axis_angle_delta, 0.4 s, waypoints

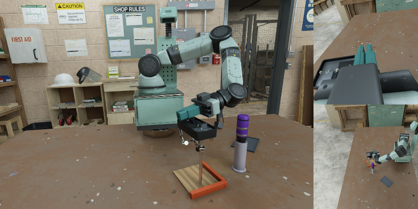R 386 47 219, 27 -94 -20, -96 -27 0, 6. Camera 917 -73 391, -97 7 -24, 8 100 -4

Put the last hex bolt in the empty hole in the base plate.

position: 0.0 0.0 0.0; rotation: -0.80 -0.48 -0.35 0.1; gripper: 2.0
